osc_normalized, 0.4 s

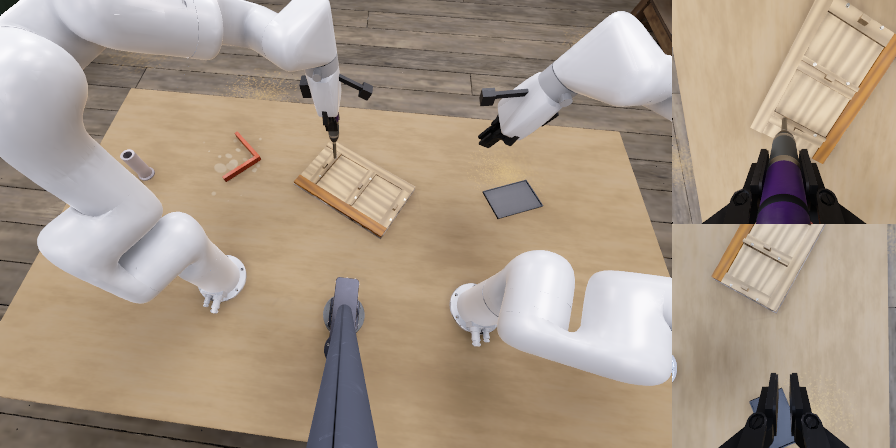R 420 -299 231, -1 35 -94, 100 1 -1, 11. L 466 86 194, 0 -14 -99, -100 0 0, 29. Camera -100 7 785, 41 5 -91, 12 -99 0

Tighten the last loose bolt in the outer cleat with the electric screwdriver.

[0.000, -0.001, 0.000, 0.000, 0.000, 0.000, 0.75, -0.005, -0.004, -0.028, 0.023, -0.004, -0.003, 1.00]
